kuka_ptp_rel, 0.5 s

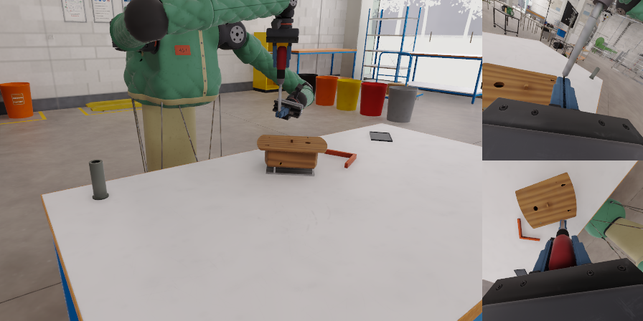R joints 94 16 -81 112 -83 98 -39, 582 145 372, 0 0 -100, -69 -72 0, 35. L joints 4 58 -27 133 -83 16 -34, 573 153 186, 49 -87 -8, -85 -49 18, 2. Torso joints 678. Camera 1578 -705 477, -78 53 -34, 56 83 1

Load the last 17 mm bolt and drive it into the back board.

R: PTP_REL {A1 -1.32, A2 -0.18, A3 1.32, A4 -0.03, A5 -0.70, A6 1.06, A7 -29.88}
R: GRIP(25.1)
L: PTP_REL {A1 -0.27, A2 -0.47, A3 0.66, A4 -0.05, A5 -2.23, A6 0.37, A7 -6.73}
L: GRIP(0.3)
